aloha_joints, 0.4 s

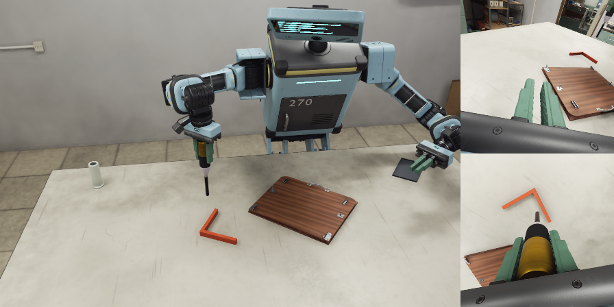R joints 122 63 -76 84 91 -109 64, 525 -452 289, 1 1 -100, -66 -75 -1, 35. L joints 39 50 -8 108 -71 50 -55, 528 248 187, 48 -85 -23, -87 -49 0, 11. Torso joints 403. Base. Camera 1671 -446 995, -85 6 -52, 8 100 -3
[0.675, 0.865, -0.145, 1.884, -1.241, 0.872, -0.958, 0.10, 2.130, 1.091, -1.319, 1.467, 1.580, -1.895, 1.112, 0.31, 0.403, 0.000, 0.000, 0.000]

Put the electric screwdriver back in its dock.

[0.672, 0.863, -0.147, 1.879, -1.240, 0.873, -0.962, 0.10, 2.121, 1.185, -1.296, 1.408, 1.540, -1.916, 1.255, 0.23, 0.403, 0.000, 0.000, 0.000]
